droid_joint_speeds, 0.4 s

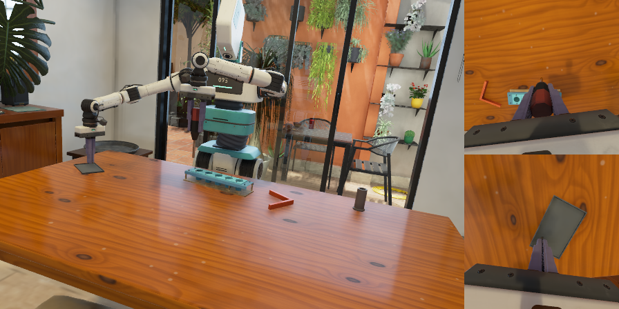R joints 42 61 -46 70 -109 83 -74, 467 -513 26, 0 1 -100, 97 -24 0, 2. L joints 96 13 -82 72 -87 101 61, 518 49 271, -1 0 -100, 3 -100 0, 34. Torso joints 376. Base. Camera 1725 634 500, -92 -32 -23, -35 93 10

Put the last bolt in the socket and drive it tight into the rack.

[-0.04, 0.01, 0.15, 0.19, 0.38, 0.06, 0.05, 1.00, 0.00, 0.00, 0.00, 0.00, 0.00, 0.00, 0.00, 1.00, 0.000, 0.000, 0.000, 0.000]
